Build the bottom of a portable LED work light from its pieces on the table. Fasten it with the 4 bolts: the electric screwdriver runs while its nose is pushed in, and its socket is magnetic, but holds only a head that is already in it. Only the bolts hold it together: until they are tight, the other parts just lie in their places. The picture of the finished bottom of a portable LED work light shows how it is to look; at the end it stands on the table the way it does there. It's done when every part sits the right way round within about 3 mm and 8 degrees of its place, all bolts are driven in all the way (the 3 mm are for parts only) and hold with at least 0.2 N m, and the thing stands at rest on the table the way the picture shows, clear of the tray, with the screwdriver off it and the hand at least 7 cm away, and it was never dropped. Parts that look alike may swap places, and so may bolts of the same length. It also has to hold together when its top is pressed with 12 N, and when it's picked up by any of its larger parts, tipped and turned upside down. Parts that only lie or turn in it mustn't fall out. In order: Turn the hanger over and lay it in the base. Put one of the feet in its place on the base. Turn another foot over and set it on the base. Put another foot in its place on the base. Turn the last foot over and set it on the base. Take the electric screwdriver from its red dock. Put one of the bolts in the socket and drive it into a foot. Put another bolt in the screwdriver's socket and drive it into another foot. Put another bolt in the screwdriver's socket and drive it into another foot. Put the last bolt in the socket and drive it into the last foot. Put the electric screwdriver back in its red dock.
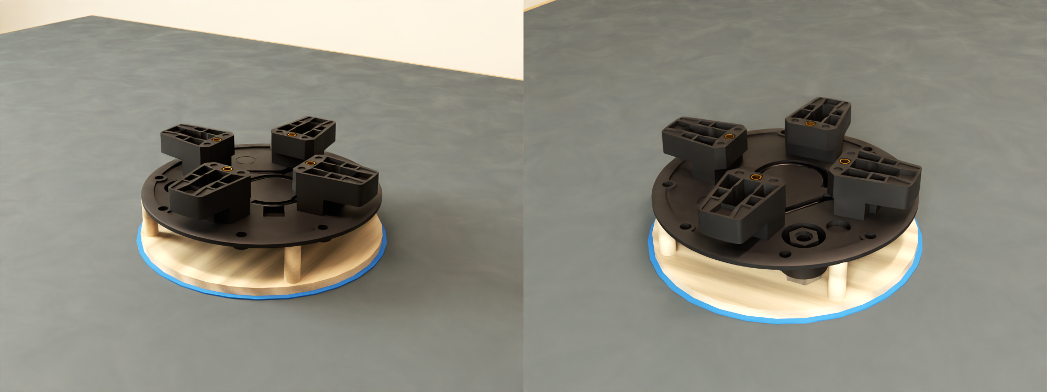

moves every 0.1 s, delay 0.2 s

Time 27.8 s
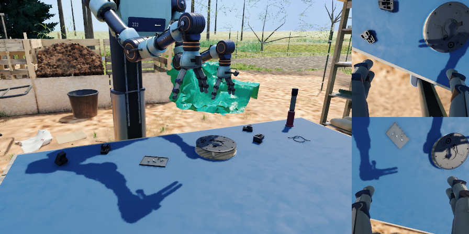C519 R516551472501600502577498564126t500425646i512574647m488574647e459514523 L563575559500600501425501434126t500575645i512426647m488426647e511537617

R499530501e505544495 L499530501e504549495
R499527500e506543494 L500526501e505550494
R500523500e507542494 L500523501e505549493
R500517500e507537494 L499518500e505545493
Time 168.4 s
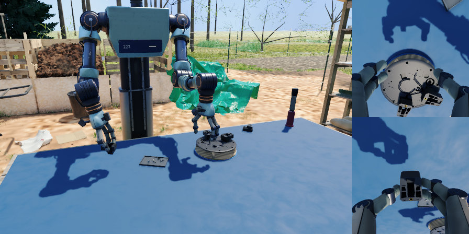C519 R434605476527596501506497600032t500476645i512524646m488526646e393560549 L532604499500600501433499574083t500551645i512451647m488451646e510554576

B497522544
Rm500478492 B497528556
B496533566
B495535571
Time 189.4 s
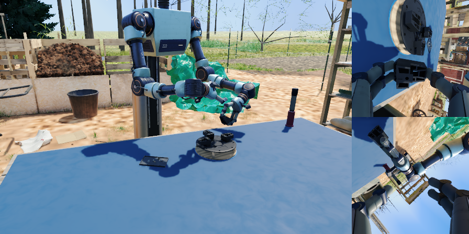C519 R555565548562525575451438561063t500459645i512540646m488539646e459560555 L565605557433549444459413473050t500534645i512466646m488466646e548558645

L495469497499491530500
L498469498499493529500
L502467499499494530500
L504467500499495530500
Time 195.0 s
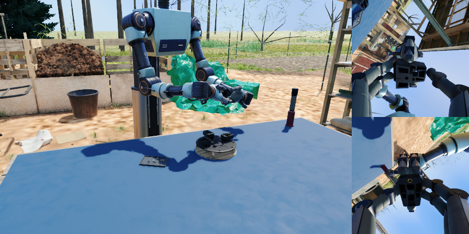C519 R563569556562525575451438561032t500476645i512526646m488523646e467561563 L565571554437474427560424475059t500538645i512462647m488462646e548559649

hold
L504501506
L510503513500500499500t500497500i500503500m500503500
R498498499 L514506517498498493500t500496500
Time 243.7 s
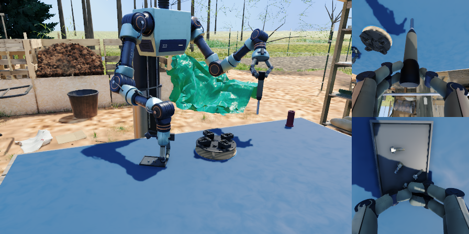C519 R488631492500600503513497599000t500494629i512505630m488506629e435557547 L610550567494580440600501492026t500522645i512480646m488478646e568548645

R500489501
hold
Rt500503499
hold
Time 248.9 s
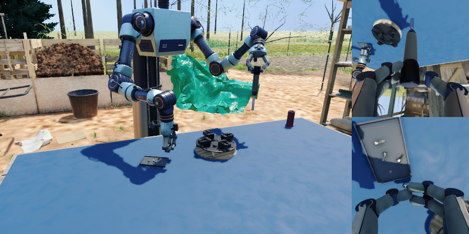C519 R496619497509599513537485592000t500494629i512504631m488506630e433555545 L602541563481572433597502475026t500522645i512480646m488478646e569547645

R528482518517527495500 L476475495490514503500
R528483518517527496500 L480479496492512503500i500514496
R528483517518526497500 L485484497494508502500
R527485517519525498500 L492491499497504501500
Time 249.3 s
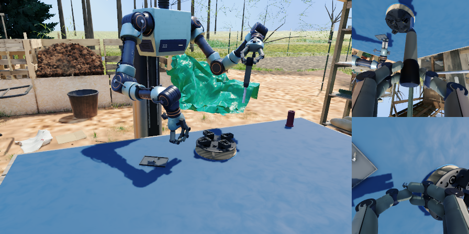C519 R509612503522594527564465569000t500494629i512504631m488506630e438555542 L592532561466563430590502457026t500522645i512480646m488478646e570546643

R527486517520525499500 L497496501499502501500
R528487518521524500500
R528488518522523501500
R529488519523523502500
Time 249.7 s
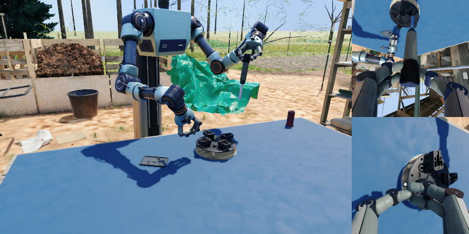C519 R523604510540582542583448522000t500494629i512504631m488506630e442555542 L588527559458558430587502450026t500522645i512480646m488478646e570545641

R528489518523522503500
R527491517523521503500
R528492518525520504500
R527493518525519505500
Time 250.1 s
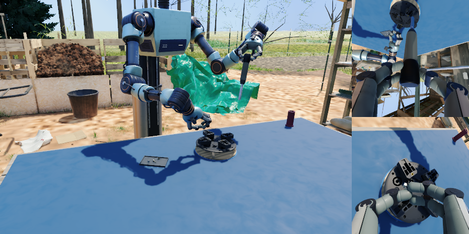C519 R535600516551569551585451482000t500494629i512504631m488506630e448556544 L588527559458558430587502450026t500522645i512480646m488478646e570545641

R527494519526518505500
R527495519526517506500
R527495519527516506500
R528495519527515507500
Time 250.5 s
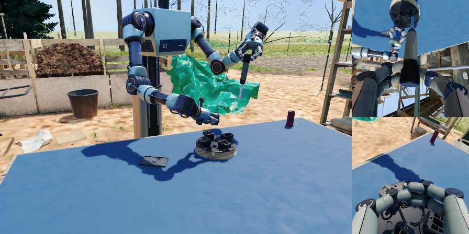C519 R549597524564550559576475439000t500494629i512504631m488506630e454557547 L588528560459558430587502450026t500522645i512480646m488478646e570545641

R527497518527513507500
R528498519528513507500
R527499518529512508500
R527499518529510508500
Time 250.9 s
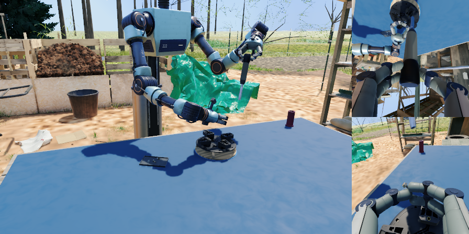C519 R561596531572533561561512422000t500494629i512504631m488506630e462558550 L588527560459558430587502450026t500522645i512480646m488478646e570545641

R527499518529509508500
R526500517527508508500
R523500516525506507500
R517499512519504506500
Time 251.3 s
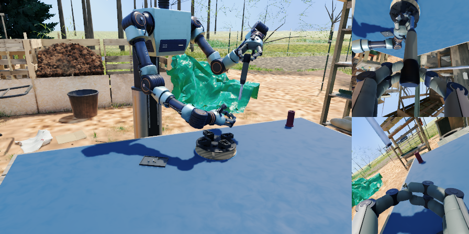C519 R573596539578515561546553428000t500494629i512504631m488506630e470557553 L588528560459558430587502450026t500522645i512480646m488478646e570545641

R512499509514503504500
R505499505507502502500
hold
R499499501
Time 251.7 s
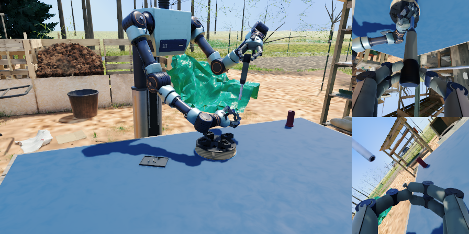C519 R580597544581505559537573443000t500494629i512504631m488506630e478554554 L588528560459558430587502450026t500522645i512480646m488478646e570545641

hold
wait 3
Rt500501499
hold
Ri500495497
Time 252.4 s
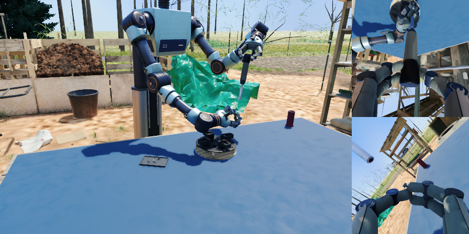C519 R581597544581505559537573443000t500494629i512504631m488506630e478554555 L588528560458558430587502450026t500522645i512480646m488478646e570545641

hold
hold
Ri500496497
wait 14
Rt500502500
hold
hold
hold
R499498501500499501500 L498504500
R499497501500499502500 L498512500499499500500
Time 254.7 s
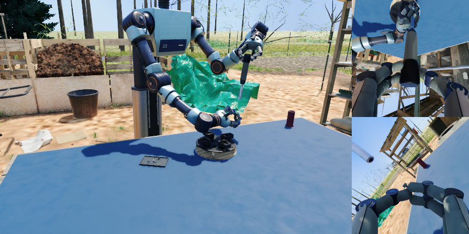C519 R581597544581505559537573443000t500494630i512504631m488506630e478554555 L588528560458558430587502450026t500522645i512480646m488478646e570545641

R498497500500498503500 L498518499500498501500
R498497501500497504500 L498521499
R499496500500497504500 L498520499500499500500
R499497501500498504500 L498518500500498500500
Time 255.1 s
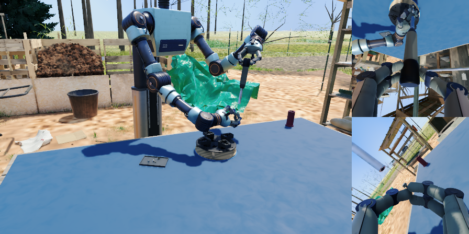C519 R580597544580507560536574444000t500494630i512504631m488506630e478554554 L588533559459558430587502451026t500522645i512480646m488478646e567547642

R498497501 L498511500
R498498502500499501500
hold
hold
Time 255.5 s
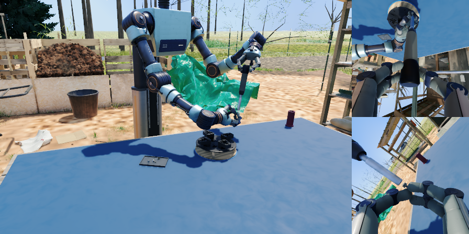C519 R580596544577511563534576445000t500494630i512504631m488506630e479554554 L587541558460558429588503453026t500522645i512480646m488478646e564550644

R499498500
R499498501
L499498501
hold
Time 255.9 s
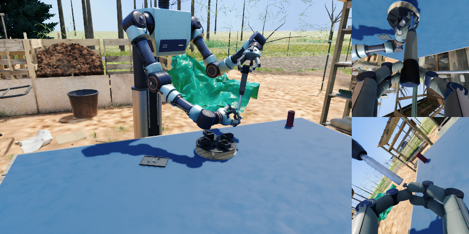C519 R580596544577512563534576445000t500494630i512504631m488506630e479554554 L587541558460558429588503453026t500522645i512480646m488478646e563550644

hold
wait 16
R500499501499501500500
R501498502498502501500
R500497503
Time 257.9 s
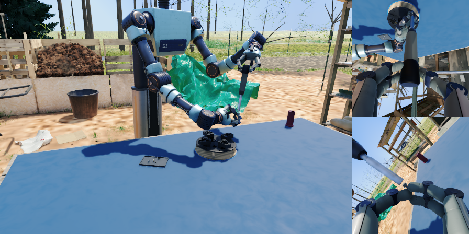C519 R580596544577512563534576445000t500494630i512504631m488506630e479554554 L587541558460558429588503453026t500522645i512480646m488478646e563550644

hold
R499498501
R500497501
R500496501
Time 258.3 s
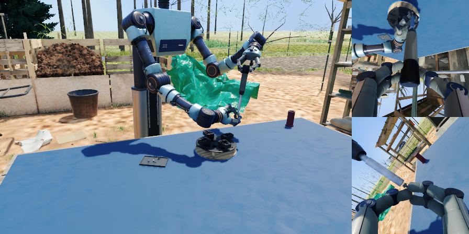C519 R581595545578514561532576443000t500494630i512504631m488506630e478555556 L587541558460558429588503453026t500522645i512480646m488478646e563550644

R499496501499501500500
R499497502499504499500t500502498i500497499
R499498502499508498500
R498498502499510497500i500497498
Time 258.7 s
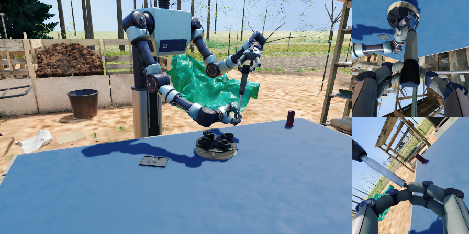C519 R581595545578514560531575442000t500494630i512505631m488506630e477555556 L587541558460558429588503453026t500522645i512480646m488478646e563550644

R498498502498510497500
R499498502498510497500
R500499502498510497500
R499499501499507498500
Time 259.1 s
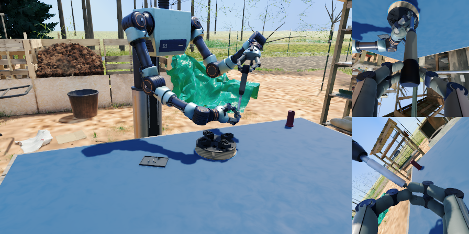C519 R581594544587512548525573436000t500494629i512504631m488506630e471560563 L587541558460558429588503453026t500522645i512480646m488478646e564550644

hold
R499499500
hold
hold
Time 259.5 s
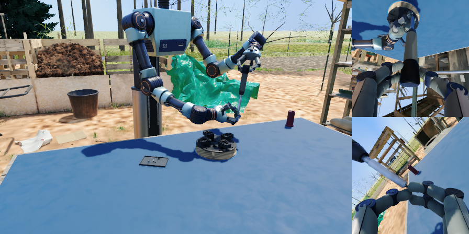C519 R581594544590511541522572434000t500494629i512504631m488506630e468561568 L587541559460558429588503453026t500522645i512480646m488478646e563550644

hold
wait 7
Rt500499499i500501499m500503500
Rt500493501i500507500m500507501
Rt500489502i500511500m500510501
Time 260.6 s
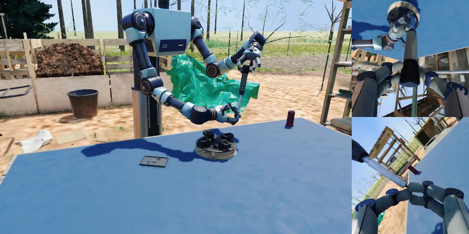C519 R581594544590511541522572434000t500494629i512504631m488506630e468561568 L587541558460558429588503453026t500522645i512480646m488478646e563550644

R499499501t500490501i500511501
Ri500507500
Rt500498499i500503500
hold
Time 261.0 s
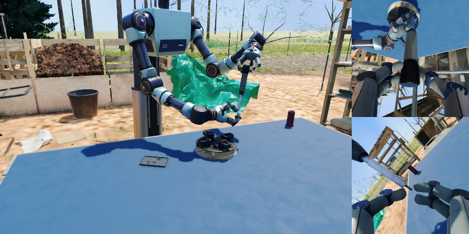C519 R581594544590511541522572434014t500484630i512515631m488515631e468561568 L587541558460558429588503453026t500522645i512480646m488478646e563550644

R498499500
R493498498
R488498495
R486497494
R488497495
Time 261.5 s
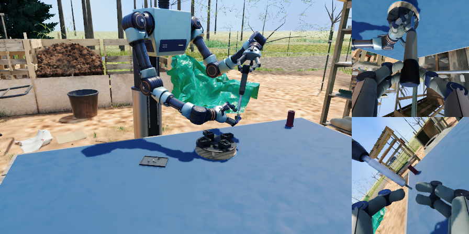C519 R580594544590511541522572434016t500483629i512516631m488516631e467562568 L587541558460558429588503453026t500522645i512480646m488478646e563550644

R493498498
R497499500
hold
hold
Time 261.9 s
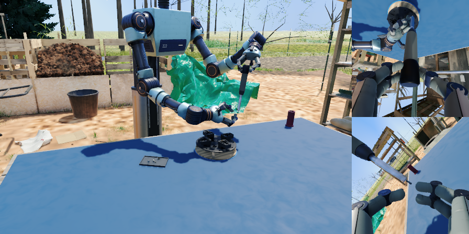C519 R576594542590511541522572434016t500483629i512516631m488516631e463562567 L587541558460558429588503453026t500522645i512480646m488478646e563550644

hold
hold
hold
hold
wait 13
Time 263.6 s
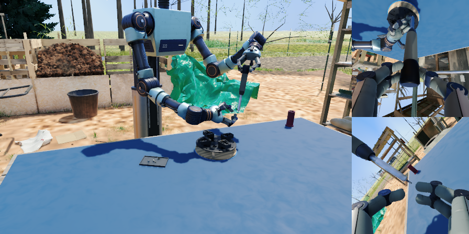C519 R576594542590511541522572434016t500483629i512516631m488516631e463562567 L587541558460558429588503453026t500522645i512480646m488478646e563550644

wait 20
L501499501500499500500
R496498499 L505502500503496498500
R493498498 L510506498507493497500
R491498498 L514510496510491496500
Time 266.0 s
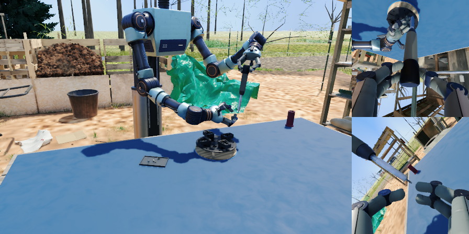C519 R575594542590511541522572434016t500483629i512516631m488516631e463562567 L588541558462559429589503454026t500522645i512480646m488478646e564550644

R490499497 L516512494511489495500
R489499496 L516513494511488495500
R489498496 L517513494511488495500
R491498496 L516512494511489495500
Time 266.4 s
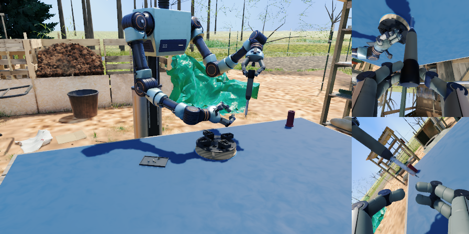C519 R572594540590511541522572434016t500483629i512516631m488516631e461563567 L595547556476571434595503468026t500522645i512480646m488478646e562549639

R492498497 L515512495511489495500
R493498498 L513509497509491496500
R494499499 L509505498506493497500
L504502500503496498500
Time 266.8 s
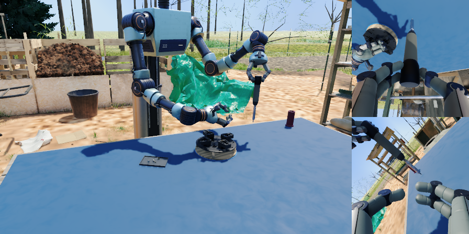C519 R568593538590511541522572434016t500483629i512516631m488516631e458563566 L603554554491582444599500484026t500522645i512480646m488478646e560547632

L500499501
hold
hold
hold
B499499500
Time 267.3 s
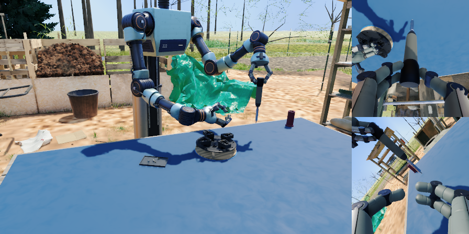C519 R567593538590511541522572434016t500483629i512516631m488516631e456563565 L605555554495585447599499489026t500522645i512480646m488478646e559545630

B496493500
R499498501 B490483500
R497498500500500499500 B483472501
B477462501
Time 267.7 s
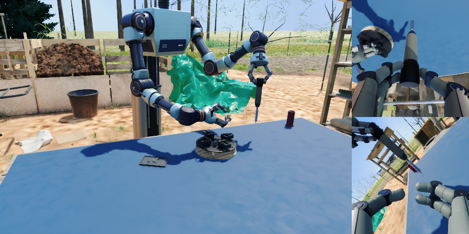C519 R566593537590511541522572434016t500483629i512516631m488516631e455563565 L604555554495585447599499489026t500522645i512480646m488478646e558545629

B474455500
B469448500
B468446501
B467444501
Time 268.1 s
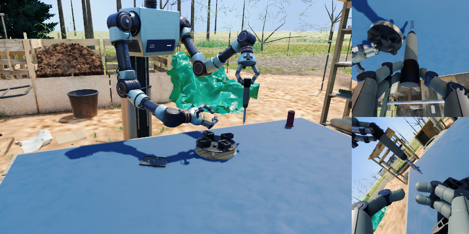C519 R547593531590510541522571434016t500483629i512516631m488516631e438563559 L584555547495585447599499489026t500522645i512480646m488478646e541546624

B469447501
R500499501 B469450501
B472454501
B478462500
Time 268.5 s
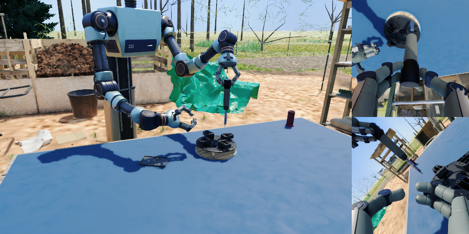C519 R521593522590510542522572434016t500483629i512516631m488516631e413563551 L558555539495585447599499489026t500522645i512480646m488478646e515545616

B484472500
B489482500
B495492500
hold
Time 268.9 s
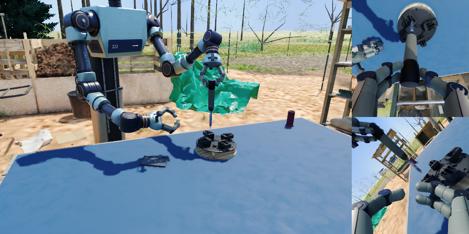C519 R504593517590510542523572434016t500483629i512516631m488516631e395563544 L541555533496585448599498489026t500522645i512480646m488478646e497545609

hold
hold
hold
hold
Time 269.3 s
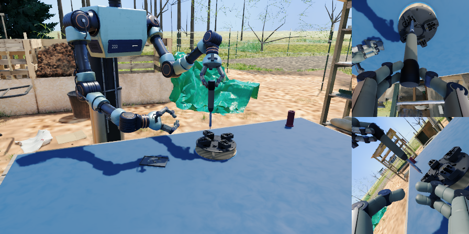C519 R504593517590510542522572434016t500483629i512516631m488516631e393563544 L541555533495585447599499489026t500522645i512480646m488478646e494545609

hold
hold
hold
hold
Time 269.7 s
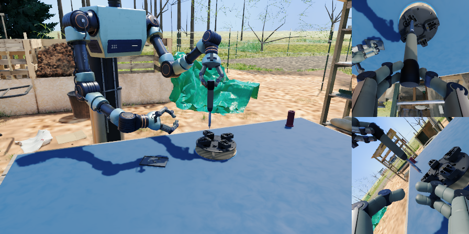C519 R503593517590510542522572434016t500483629i512516631m488516631e392563544 L541555533495585447599499489026t500522645i512480646m488478646e494546609

hold
hold
hold
hold
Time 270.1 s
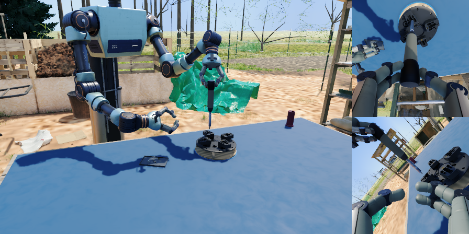C519 R503593517590510542522572434016t500483629i512516631m488516631e392563544 L541555533495585447599499489026t500522645i512480646m488478646e494545609

hold
hold
hold
hold
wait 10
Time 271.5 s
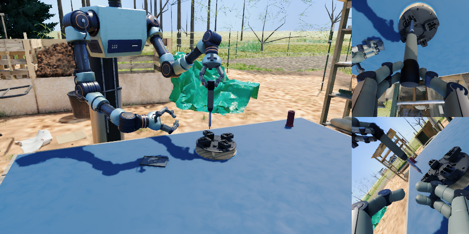C519 R503593517590510542522572434016t500483629i512516631m488516631e392563544 L541555533495585447599499489026t500522645i512480646m488478646e494545609

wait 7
Li500514495
hold
hold
hold
hold
L498498501
L497499499
L496501498
L497505497
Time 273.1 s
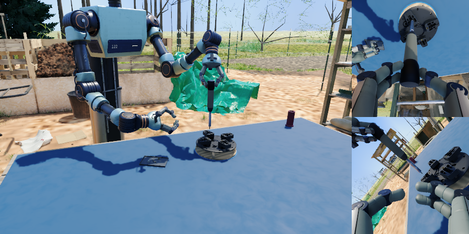C519 R503593517590510542522572434016t500483629i512516631m488516631e392563544 L541555533495585447599499489026t500522645i512480646m488478646e494546609

L497507498
L498507500
L498507501
L499507501
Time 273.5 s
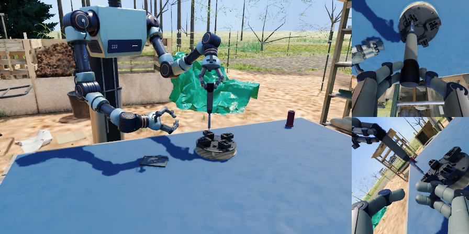C519 R503593517590510542522572434016t500483629i512516631m488516631e392563544 L540558531495585447599499489026t500522645i512480646m488478646e492546608

L499506501
hold
hold
hold
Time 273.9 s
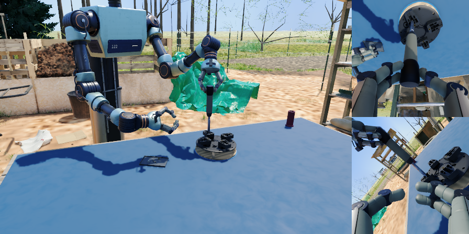C519 R503593517590510542522572434016t500483629i512516631m488516631e392563544 L540561531495585447599499489026t500522645i512480646m488478646e491547609

hold
hold
hold
hold
